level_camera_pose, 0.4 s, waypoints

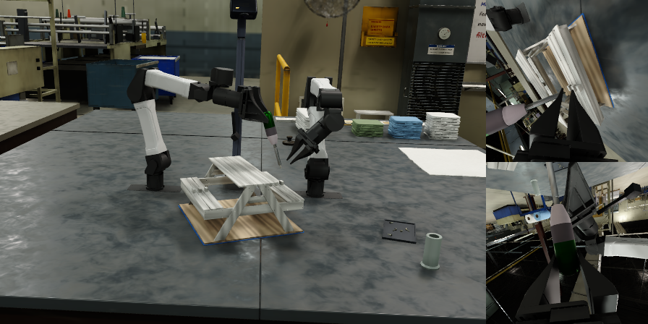R 87 282 1524, 91 10 -41, 42 -1 91, 35. L 172 416 1532, -72 68 -15, 67 63 -39, 14. Camera 589, 1 27 96, 100 -3 0
R522570631591510459542499591035 L543604633428568485567563461014

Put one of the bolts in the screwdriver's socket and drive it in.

R519572634591515461540501592025 L540606634428569494565565461014
